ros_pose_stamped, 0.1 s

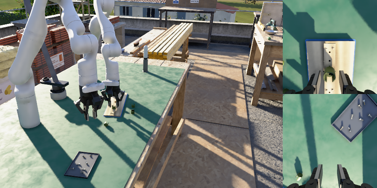R 459 -390 163, 0 0 -100, -63 -77 0, 26. L 419 -65 54, 0 0 -100, -97 -24 0, 33. Camera 958 -1223 702, -28 86 -42, 95 31 1
right_pose: {position: {x: 0.4587, y: -0.3901, z: 0.1634}, orientation: {x: 0.942, y: -0.337, z: 0.001, w: 0.000}}
right_gripper: {position: 0.0261}
left_pose: {position: {x: 0.4191, y: -0.0650, z: 0.0543}, orientation: {x: -0.787, y: 0.617, z: -0.001, w: 0.001}}
left_gripper: {position: 0.0326}

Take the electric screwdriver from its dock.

left_pose: {position: {x: 0.4186, y: -0.0643, z: 0.0661}, orientation: {x: -0.787, y: 0.617, z: -0.001, w: 0.001}}
